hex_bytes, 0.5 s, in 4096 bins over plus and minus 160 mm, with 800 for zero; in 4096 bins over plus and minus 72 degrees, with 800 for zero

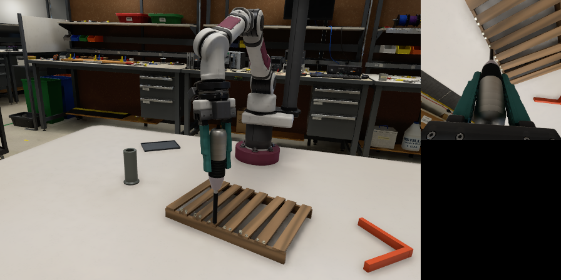R 23 250 604, 9 98 -16, 89 0 45, 36. Camera 428, 1 31 95, 100 -3 0

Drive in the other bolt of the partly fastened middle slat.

7FE7E780C800800800AD6
